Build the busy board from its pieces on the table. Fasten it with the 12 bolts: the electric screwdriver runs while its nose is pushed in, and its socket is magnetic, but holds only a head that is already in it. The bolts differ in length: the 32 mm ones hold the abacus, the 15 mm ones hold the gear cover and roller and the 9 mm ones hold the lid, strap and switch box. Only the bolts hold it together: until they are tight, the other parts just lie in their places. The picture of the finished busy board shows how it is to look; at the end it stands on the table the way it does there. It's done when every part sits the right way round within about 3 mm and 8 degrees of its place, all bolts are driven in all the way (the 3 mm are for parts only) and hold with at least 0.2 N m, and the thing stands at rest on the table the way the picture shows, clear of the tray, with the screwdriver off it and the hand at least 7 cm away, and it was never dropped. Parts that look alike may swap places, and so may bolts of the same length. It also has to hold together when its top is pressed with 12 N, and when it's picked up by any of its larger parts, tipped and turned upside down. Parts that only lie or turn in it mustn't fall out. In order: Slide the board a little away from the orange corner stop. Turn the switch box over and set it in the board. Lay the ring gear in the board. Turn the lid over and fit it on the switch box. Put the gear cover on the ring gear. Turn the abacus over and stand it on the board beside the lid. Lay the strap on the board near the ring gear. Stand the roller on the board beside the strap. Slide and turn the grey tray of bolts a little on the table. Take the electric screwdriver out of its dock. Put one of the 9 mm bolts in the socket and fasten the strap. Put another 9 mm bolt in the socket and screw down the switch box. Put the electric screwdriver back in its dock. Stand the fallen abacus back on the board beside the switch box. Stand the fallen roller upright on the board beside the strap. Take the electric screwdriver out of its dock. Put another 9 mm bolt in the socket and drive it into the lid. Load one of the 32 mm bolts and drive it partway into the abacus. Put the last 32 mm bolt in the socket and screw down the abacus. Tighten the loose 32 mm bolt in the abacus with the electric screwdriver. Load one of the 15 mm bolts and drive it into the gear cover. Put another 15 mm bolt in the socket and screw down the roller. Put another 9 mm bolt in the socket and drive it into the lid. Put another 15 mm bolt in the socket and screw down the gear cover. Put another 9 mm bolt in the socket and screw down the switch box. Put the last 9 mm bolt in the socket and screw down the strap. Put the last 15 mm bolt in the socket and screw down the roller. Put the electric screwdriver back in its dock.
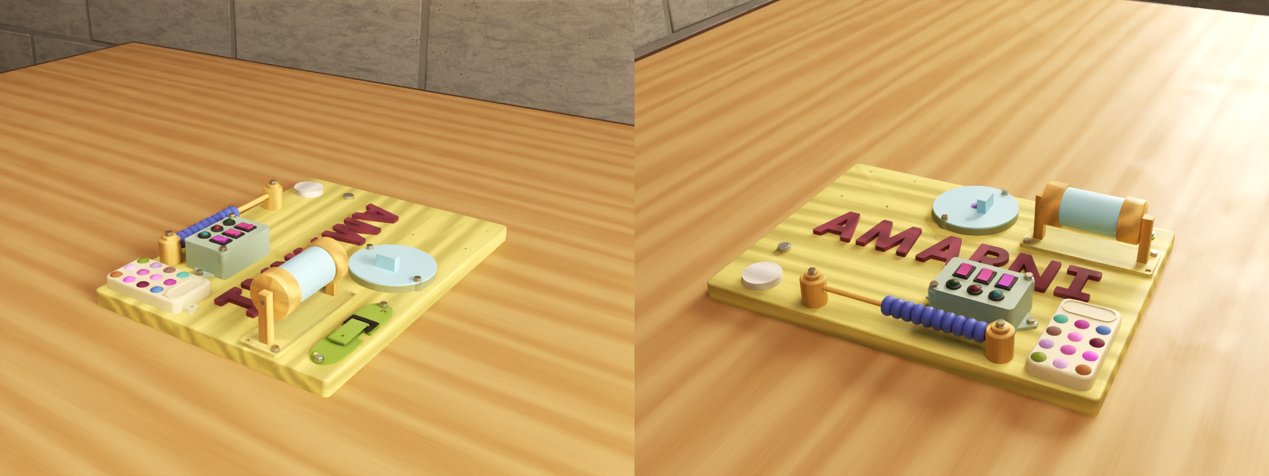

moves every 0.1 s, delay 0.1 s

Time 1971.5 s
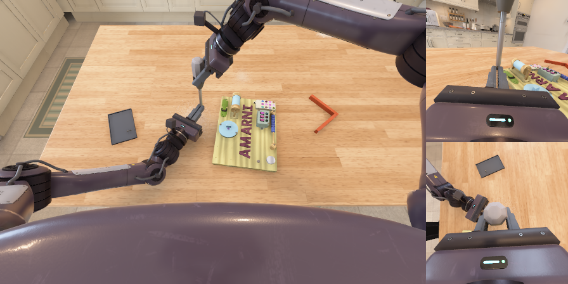C562 R491610363439579499500501600034e586545311 L493643365550500587587501450003e405601276 E500562

R500500500
R500502499
R501504498
R501505498
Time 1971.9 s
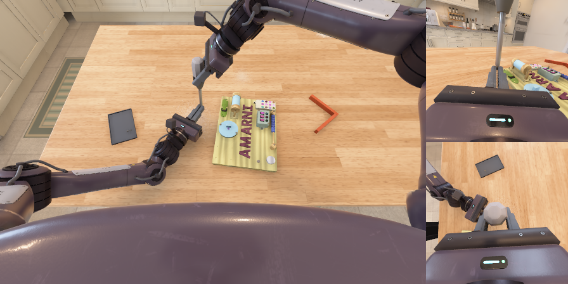C562 R490611364439579499500501600034e586545311 L493644365550500587587501450003e405601276 E500562

R501506498
R501506498
R501506498
R501504498
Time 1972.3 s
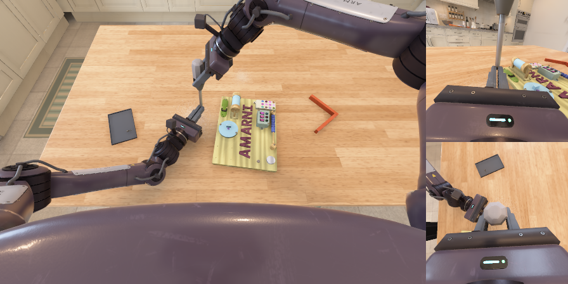C562 R490612364439579499500501600034e586546311 L493644365550501586586501450003e405601275 E500562

R501501498
R501498498
R501497498 L501497500
R501497498
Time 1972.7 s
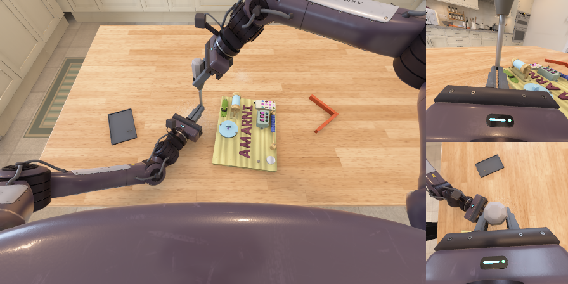C562 R490611364439579500500500600034e586546311 L493643365550500587587501450003e405601276 E500562

R501498498
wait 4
L500499499
hold
hold
L500499499
hold
L500499499500499500514
hold
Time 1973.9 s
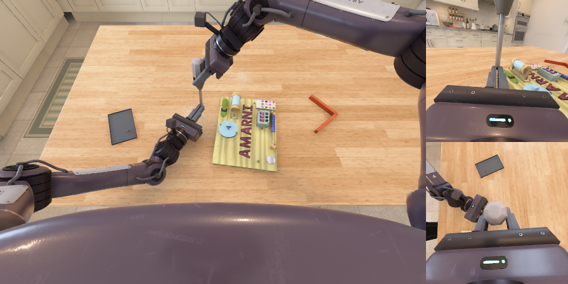C562 R491611364439579500500500600034e586545311 L493643365550500587587501450002e405601276 E500562

L500499499500500500500
L501499499
hold
hold
